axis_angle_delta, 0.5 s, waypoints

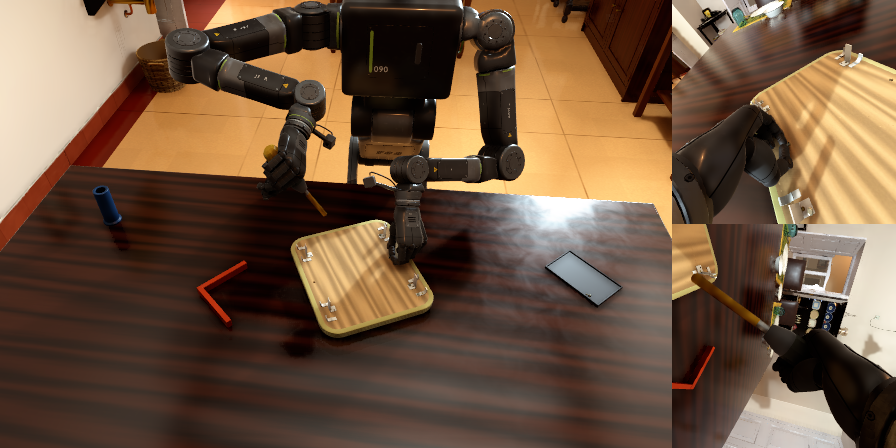R 497 -263 270, 48 -70 -54, 85 52 8, 0, tips 16 52 119, 25 50 126, 5 39 119, -10 38 73, -22 37 70. L 435 16 22, 9 -24 -97, -94 -35 -1, 0, tips 18 -39 106, 19 -52 108, 7 -44 69, -10 -40 61, -21 -39 55. Base. Camera 1299 -29 943, -73 -8 -68, -10 99 -1

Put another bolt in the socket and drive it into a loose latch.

right position: 0.0 0.0 0.1; rotation: 0.91 0.41 -0.02 0.4; thumb: 1.1 1.7 -1.0; index: -0.7 -2.0 -1.0; middle: 0.0 -0.1 -0.1; ring: 0.0 0.2 -0.7; little: 0.0 0.2 -1.1
left position: 0.0 0.0 1.4; thumb: 0.0 -0.3 -0.1; index: 0.1 0.4 -0.2; middle: 0.0 -0.1 -0.4; ring: 0.0 -0.2 -0.3; little: 0.0 -0.2 -0.1
base: 0.0 0.0 0.0
